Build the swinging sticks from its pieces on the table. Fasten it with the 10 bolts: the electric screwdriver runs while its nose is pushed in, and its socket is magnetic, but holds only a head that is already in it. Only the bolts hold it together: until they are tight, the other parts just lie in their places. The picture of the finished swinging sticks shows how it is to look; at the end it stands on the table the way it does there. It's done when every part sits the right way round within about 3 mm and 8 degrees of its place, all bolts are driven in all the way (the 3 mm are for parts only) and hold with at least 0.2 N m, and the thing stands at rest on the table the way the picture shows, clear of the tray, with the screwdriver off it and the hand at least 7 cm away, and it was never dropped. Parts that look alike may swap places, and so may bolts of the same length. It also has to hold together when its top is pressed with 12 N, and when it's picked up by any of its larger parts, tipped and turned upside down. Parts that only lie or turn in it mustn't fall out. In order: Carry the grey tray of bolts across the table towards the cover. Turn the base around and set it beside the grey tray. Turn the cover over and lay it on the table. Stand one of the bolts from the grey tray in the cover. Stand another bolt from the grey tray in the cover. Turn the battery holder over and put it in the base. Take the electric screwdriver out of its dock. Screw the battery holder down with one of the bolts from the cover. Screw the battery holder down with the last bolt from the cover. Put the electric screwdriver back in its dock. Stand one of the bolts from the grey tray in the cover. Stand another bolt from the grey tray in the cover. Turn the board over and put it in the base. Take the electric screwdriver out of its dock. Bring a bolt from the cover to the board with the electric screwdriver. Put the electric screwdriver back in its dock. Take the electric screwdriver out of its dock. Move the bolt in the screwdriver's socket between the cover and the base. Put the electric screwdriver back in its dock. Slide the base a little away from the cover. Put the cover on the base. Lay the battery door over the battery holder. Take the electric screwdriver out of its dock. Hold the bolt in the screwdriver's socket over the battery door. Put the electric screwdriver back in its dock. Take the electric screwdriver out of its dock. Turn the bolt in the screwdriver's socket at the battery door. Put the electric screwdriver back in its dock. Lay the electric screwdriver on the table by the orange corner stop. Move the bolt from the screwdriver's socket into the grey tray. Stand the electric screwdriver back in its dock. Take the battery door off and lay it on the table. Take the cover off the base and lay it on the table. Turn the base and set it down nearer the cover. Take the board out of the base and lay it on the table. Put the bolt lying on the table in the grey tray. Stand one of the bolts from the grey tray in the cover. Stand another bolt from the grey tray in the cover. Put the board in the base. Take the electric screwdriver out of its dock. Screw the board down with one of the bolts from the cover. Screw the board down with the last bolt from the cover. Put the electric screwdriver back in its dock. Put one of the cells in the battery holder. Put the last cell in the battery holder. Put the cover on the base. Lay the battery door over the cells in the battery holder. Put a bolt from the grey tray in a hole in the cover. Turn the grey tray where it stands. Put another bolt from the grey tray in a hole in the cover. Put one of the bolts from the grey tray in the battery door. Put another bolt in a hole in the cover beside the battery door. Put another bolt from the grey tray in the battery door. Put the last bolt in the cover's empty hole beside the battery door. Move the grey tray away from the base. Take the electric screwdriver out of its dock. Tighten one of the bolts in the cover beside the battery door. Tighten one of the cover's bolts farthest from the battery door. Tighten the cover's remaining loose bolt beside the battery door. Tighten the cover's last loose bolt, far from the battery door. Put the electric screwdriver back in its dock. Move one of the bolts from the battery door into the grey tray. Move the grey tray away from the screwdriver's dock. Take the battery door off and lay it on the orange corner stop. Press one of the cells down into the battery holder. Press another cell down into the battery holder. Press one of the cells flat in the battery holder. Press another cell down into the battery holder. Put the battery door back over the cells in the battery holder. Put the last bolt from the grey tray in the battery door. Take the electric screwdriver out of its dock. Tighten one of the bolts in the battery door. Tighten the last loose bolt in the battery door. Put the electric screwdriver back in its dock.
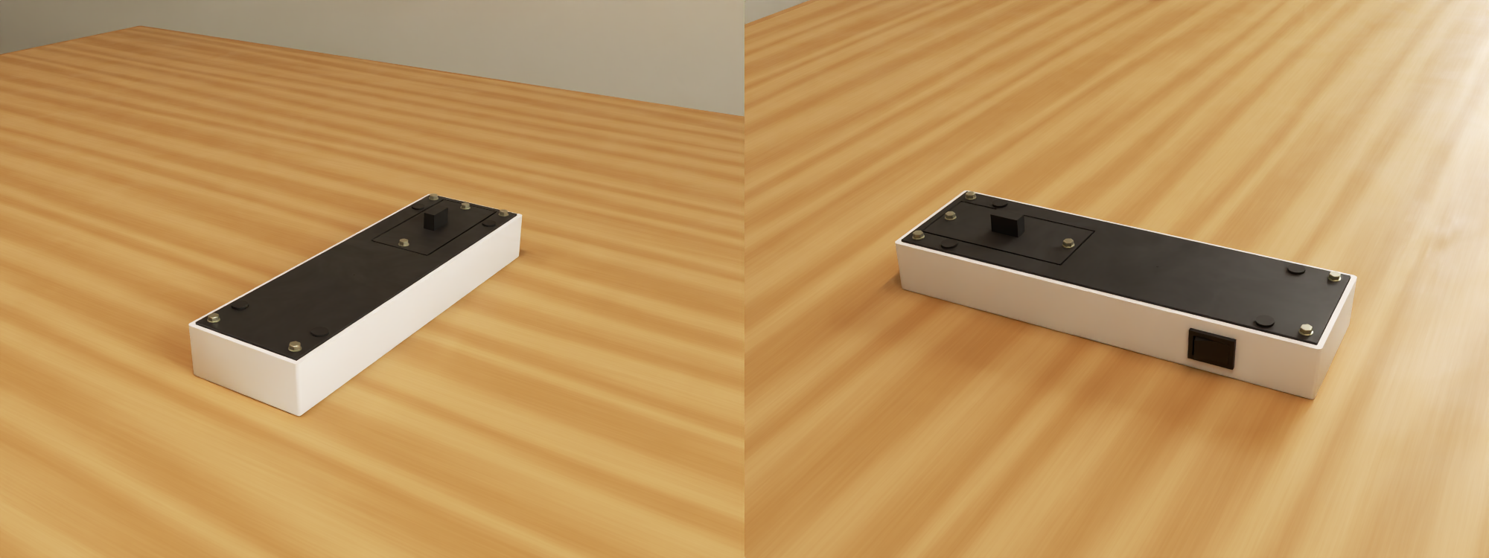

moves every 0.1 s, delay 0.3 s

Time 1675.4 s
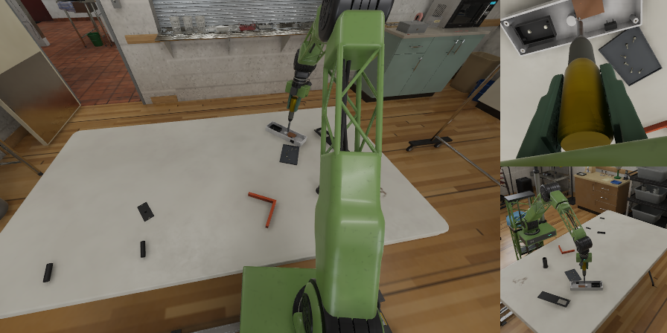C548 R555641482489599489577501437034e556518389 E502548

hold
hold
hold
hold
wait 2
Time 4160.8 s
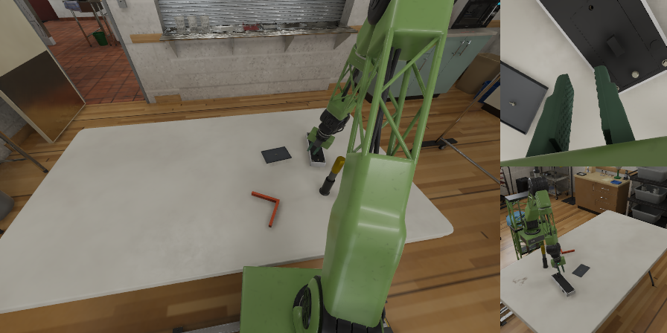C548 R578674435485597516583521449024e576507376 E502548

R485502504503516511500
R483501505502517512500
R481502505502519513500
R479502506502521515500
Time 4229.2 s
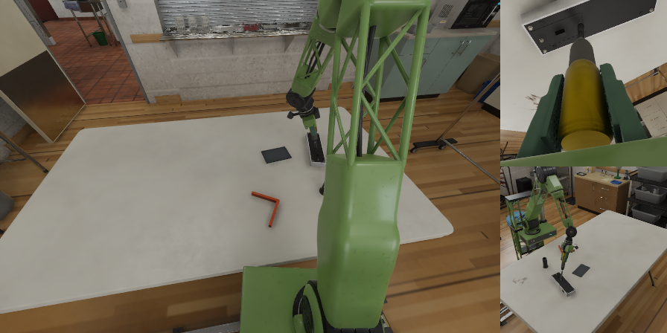C548 R579643438549586515505480598034e548493362 E502548

R501501500
R501502500
hold
R500499500
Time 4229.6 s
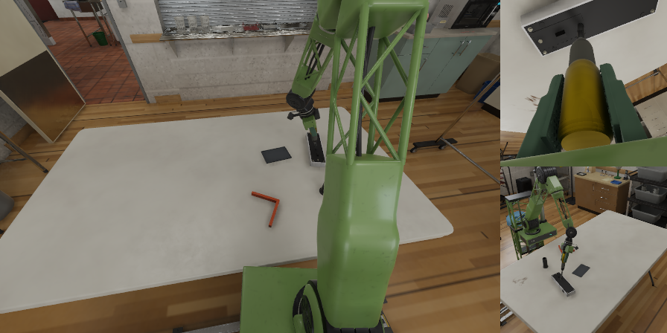C548 R579644438549586515505480598034e548494363 E502548

hold
R501501500
hold
hold
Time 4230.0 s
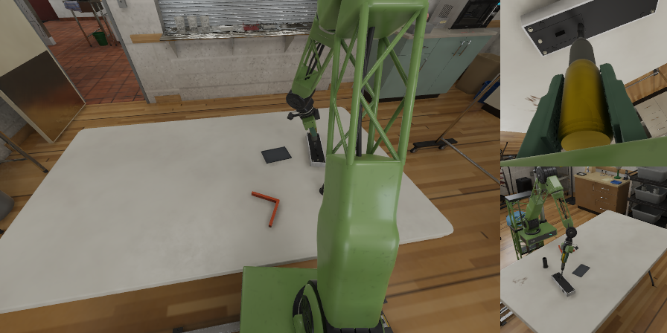C548 R579644438549586515505480598034e548494363 E502548

hold
hold
hold
hold
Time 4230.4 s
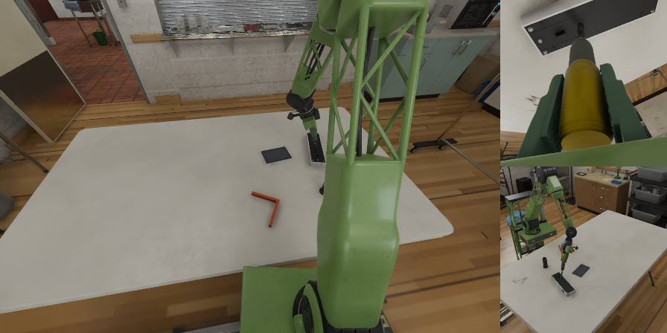C548 R579644438549586515505480598034e548494363 E502548

hold
hold
hold
hold
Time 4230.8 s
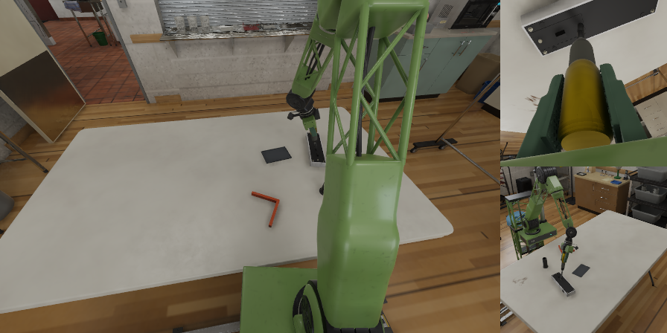C548 R579644438549586515505480598034e548494363 E502548

hold
hold
hold
hold
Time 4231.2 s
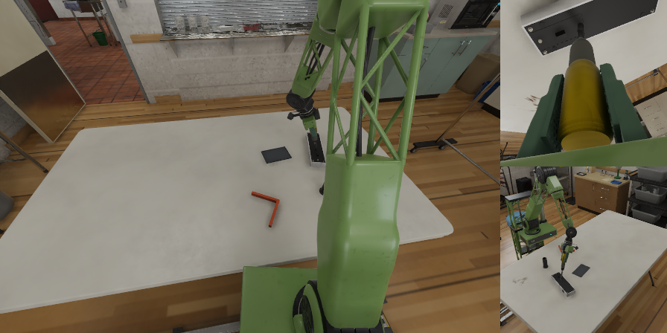C548 R579644438549586515505480598034e548494363 E502548

hold
hold
hold
hold
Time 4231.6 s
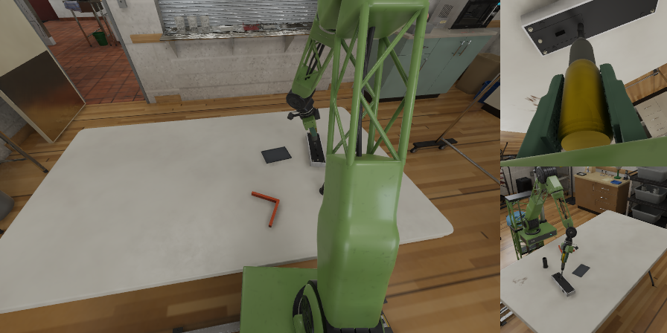C548 R579644438549586515505480598034e548494363 E502548

hold
hold
hold
hold
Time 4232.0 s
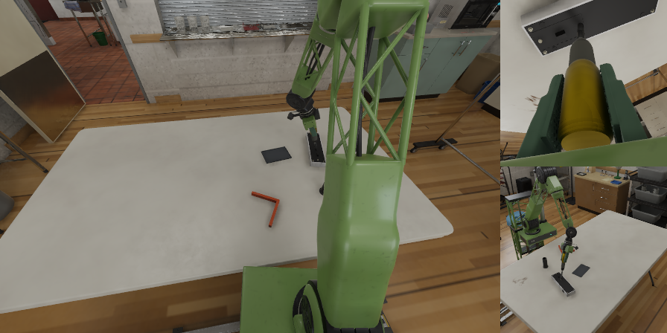C548 R579644438549586515505480598034e548494363 E502548

hold
hold
hold
hold
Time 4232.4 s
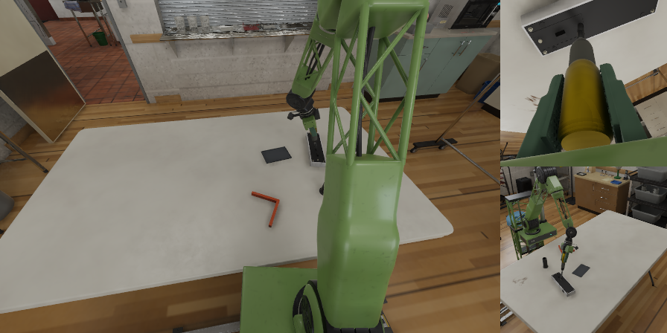C548 R579644438549586515505480598034e548494363 E502548

hold
hold
hold
hold
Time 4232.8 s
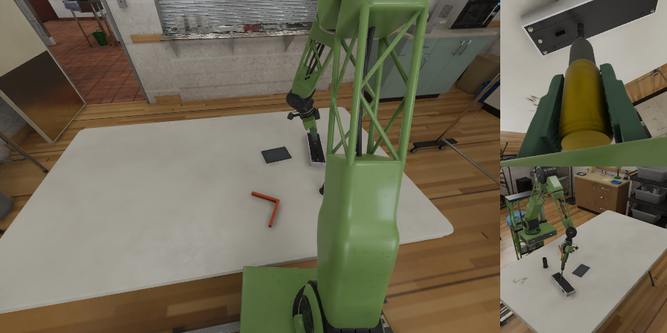C548 R579644438549586515505480598034e548494363 E502548

hold
hold
hold
hold
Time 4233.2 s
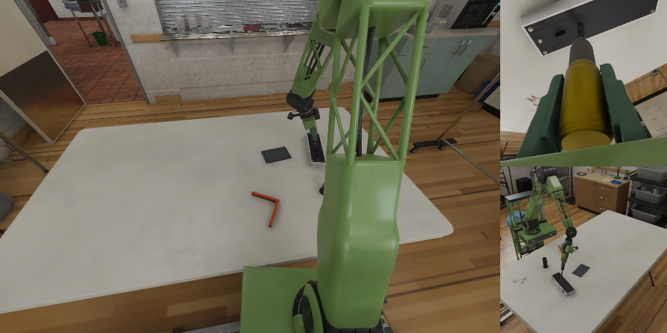C548 R579644438549586515505480598034e548494363 E502548

hold
hold
hold
hold
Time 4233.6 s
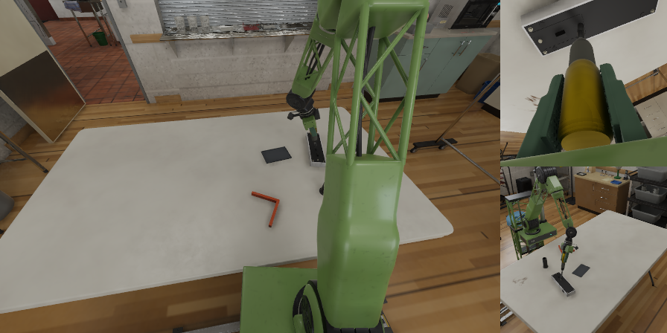C548 R579644438549586515505480598034e548494363 E502548

hold
hold
hold
hold
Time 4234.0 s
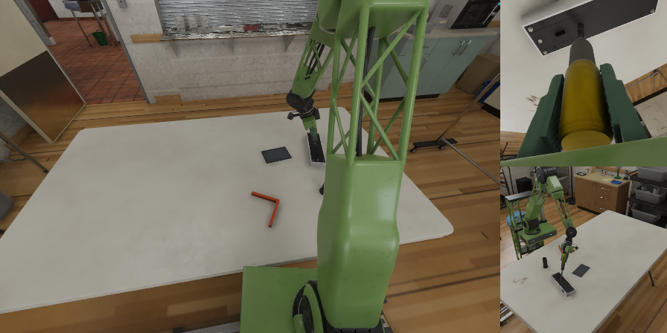C548 R579644438549586515505480598034e548494363 E502548

hold
R501501500500502500500
R501500500503507501500
R501500500505513502500
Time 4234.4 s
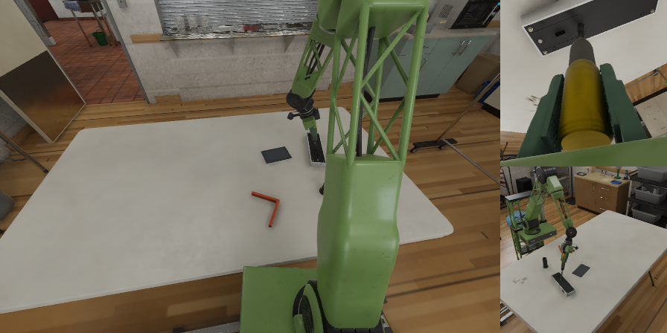C548 R579644438549586515505480598034e548494363 E502548

R501500500506516503500
R500500500507517503500
R500501499507517503500
R499501500507517503500
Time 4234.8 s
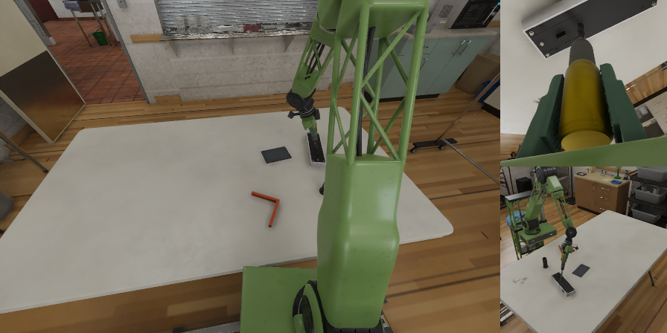C548 R579644438549586513516476596034e549494363 E502548

R500501500507516503500
R500501500506516503500
R500501500507516503500
R500501500507516503500
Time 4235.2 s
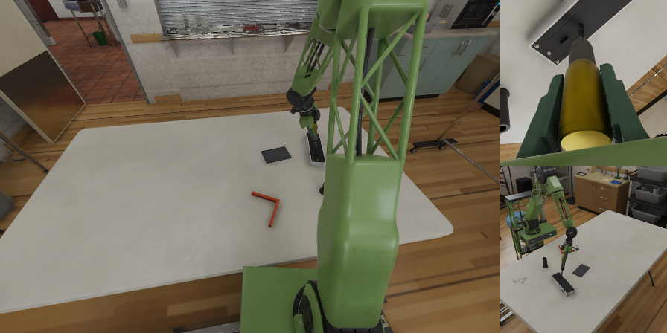C548 R579644438548587509541468585034e549494364 E502548

R500501500507516503500
R499502500506515503500
R500502500504509502500
R501502501
